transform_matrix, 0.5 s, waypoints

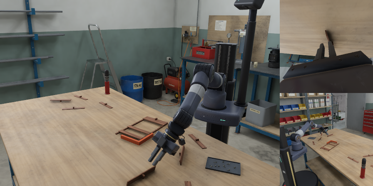R 817 -77 53, 47 -39 -79, 30 91 -27, 15. Base. Camera 1669 334 660, -83 -47 -30, -49 87 0
matrix: -0.832 0.297 0.469 0.817 0.107 0.915 -0.389 -0.077 -0.545 -0.274 -0.793 0.053; gripper: 0.015
base: 0.000 0.000 0.000

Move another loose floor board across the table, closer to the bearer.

matrix: -0.832 0.297 0.469 0.817 0.107 0.915 -0.389 -0.076 -0.545 -0.274 -0.793 0.024
